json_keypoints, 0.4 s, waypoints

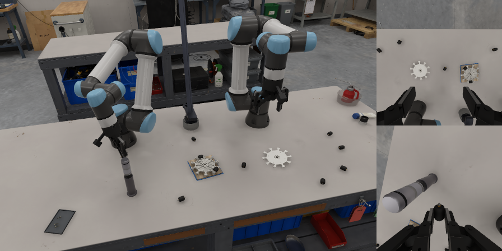R 402 -397 195, 11 20 -97, -84 -51 -20, 20. L 511 231 378, 0 0 -100, 0 -100 0, 85. Camera 1388 -263 958, -82 14 -56, 20 98 -4
{"right": {"points": [388.5, -420.9, 312.1, 418.7, -386.3, 199.4, 385.1, -406.7, 191.3]}, "left": {"points": [511.0, 231.5, 498.4, 510.7, 178.4, 378.6, 510.7, 283.8, 378.2]}}

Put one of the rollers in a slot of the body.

{"right": {"points": [364.8, -287.4, 273.2, 390.6, -247.8, 162.5, 374.9, -258.8, 156.7]}, "left": {"points": [510.9, 231.6, 498.4, 510.7, 178.3, 378.7, 510.6, 283.7, 378.2]}}
